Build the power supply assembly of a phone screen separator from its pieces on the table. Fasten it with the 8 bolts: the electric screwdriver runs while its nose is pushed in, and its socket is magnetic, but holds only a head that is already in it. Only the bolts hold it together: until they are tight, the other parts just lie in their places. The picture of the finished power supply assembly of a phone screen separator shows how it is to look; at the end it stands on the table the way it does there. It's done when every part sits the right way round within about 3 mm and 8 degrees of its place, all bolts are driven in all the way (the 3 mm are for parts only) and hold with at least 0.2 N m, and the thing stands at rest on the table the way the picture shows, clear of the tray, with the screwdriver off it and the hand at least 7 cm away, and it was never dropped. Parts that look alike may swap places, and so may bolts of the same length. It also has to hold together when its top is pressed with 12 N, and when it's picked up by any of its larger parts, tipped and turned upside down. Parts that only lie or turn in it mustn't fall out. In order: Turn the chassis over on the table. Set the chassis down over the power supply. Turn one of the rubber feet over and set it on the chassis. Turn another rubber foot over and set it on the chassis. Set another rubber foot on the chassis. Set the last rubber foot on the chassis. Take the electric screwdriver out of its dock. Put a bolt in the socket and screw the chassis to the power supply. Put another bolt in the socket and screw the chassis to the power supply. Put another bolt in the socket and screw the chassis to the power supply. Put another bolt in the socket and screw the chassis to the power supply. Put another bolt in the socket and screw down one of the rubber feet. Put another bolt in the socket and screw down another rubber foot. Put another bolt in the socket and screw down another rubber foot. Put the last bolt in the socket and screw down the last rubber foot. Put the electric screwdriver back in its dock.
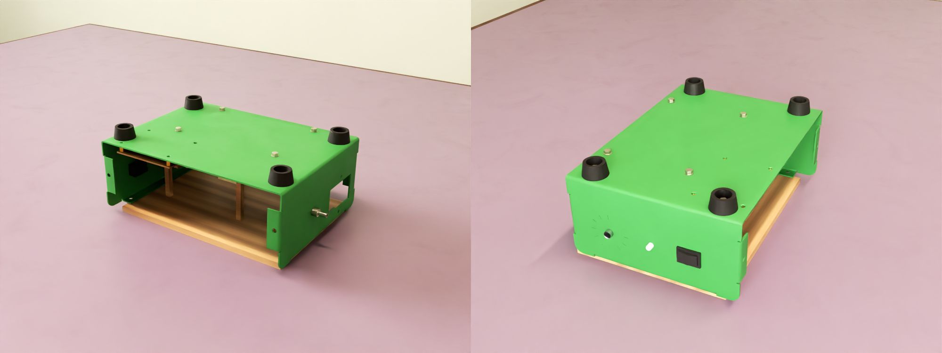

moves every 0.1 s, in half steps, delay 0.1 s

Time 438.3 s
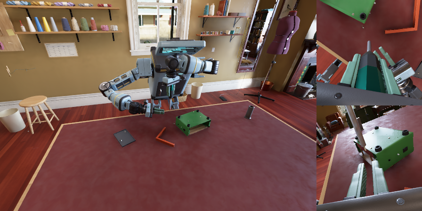C530 R505642467596526505501516401008e394609512 L522606468500600501425501434031e593566495

R409532475550510562500 L563520470
R409530475550514566500 L561526471
R406530474548520570500 L551526476
R401532474545524573500 L537520484
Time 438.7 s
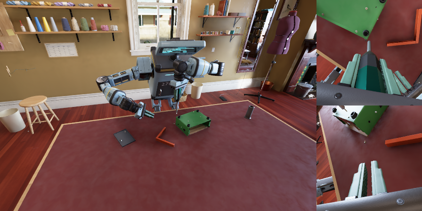C530 R485648461576564514477546415009e393602510 L535611461500600501425501434031e603570495

R399530474541528574500 L520514491
R396528473535530576500 L510506497
R394528474532534578500 L504502498
R399524474525534575500
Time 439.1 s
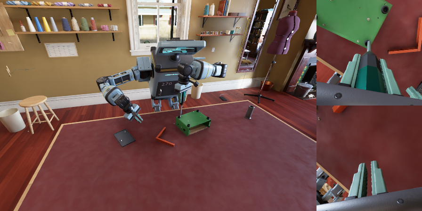C530 R465654456542588523439546436009e396602505 L539614460500600501425501434031e605572495

R407524476519532572500
R420524480514526563500e527504462
R438524484508520548500
R462522489504512532500
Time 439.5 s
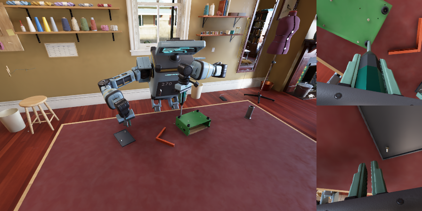C530 R444659451500594533409514461009e402604497 L539614459500600501425501434031e605572495

R481518494502506517500
R495512498
R500506500
hold
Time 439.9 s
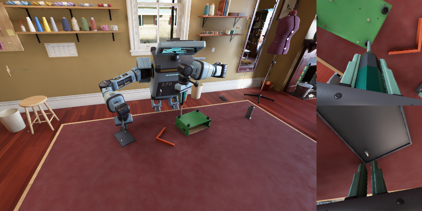C530 R438663449488593535406500467009e404605495 L539614460500600501425501434031e605572495

hold
hold
hold
hold
hold
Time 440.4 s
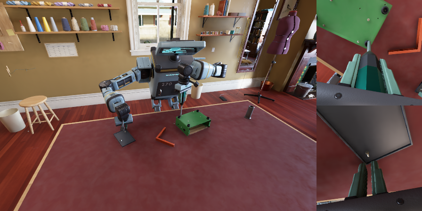C530 R439663449488593535406500467009e404605495 L539614460500600501425501434031e605572495

hold
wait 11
R500504500 L499498503
R499508498 L497498506
R499514498 L494500510
